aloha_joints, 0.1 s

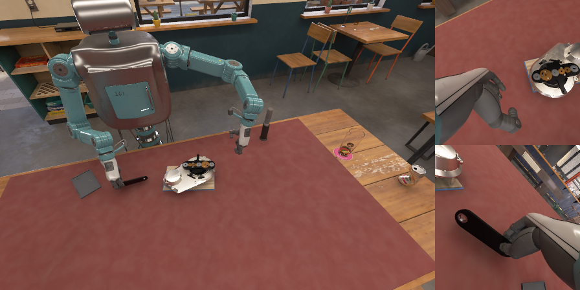R joints 16 13 -32 111 -3 -84 34, 446 -119 38, -7 0 -100, 100 0 -7, 0, tips 17 43 122, 23 57 125, 7 59 126. L joints 62 68 -58 78 92 -79 17, 458 432 157, -49 -33 -80, -85 -2 53, 30, tips 16 -16 107, 16 -79 108, 6 -44 74. Torso joints 312. Base. Camera 1102 160 850, -67 21 -71, 29 96 1
[1.090, 1.188, -1.017, 1.354, 1.608, -1.377, 0.291, 0.32, 0.016, -0.016, 0.107, 0.016, -0.079, 0.108, 0.006, -0.044, 0.074, 0.285, 0.220, -0.561, 1.942, -0.044, -1.473, 0.601, 0.00, 0.017, 0.043, 0.122, 0.023, 0.057, 0.125, 0.007, 0.059, 0.126, 0.312, 0.000, 0.000, 0.000]

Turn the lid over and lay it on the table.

[1.091, 1.186, -1.017, 1.352, 1.608, -1.378, 0.290, 0.31, 0.016, -0.016, 0.107, 0.015, -0.078, 0.108, 0.006, -0.044, 0.073, 0.311, 0.209, -0.549, 1.909, -0.009, -1.503, 0.585, 0.00, 0.019, 0.055, 0.118, 0.021, 0.048, 0.122, 0.006, 0.054, 0.122, 0.312, 0.000, 0.000, 0.000]
